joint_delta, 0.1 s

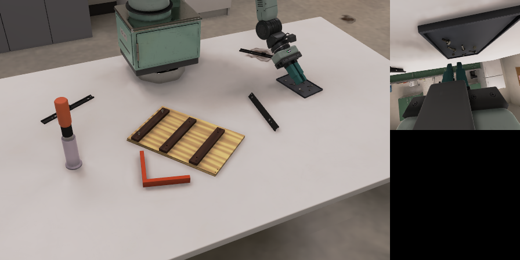R joints -86 69 -19 105 -114 36 2, 327 418 45, 80 18 -58, -22 97 0, 11. Camera 1382 -508 884, -70 34 -63, 42 91 2

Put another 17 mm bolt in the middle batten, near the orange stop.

R510507504501453508526500
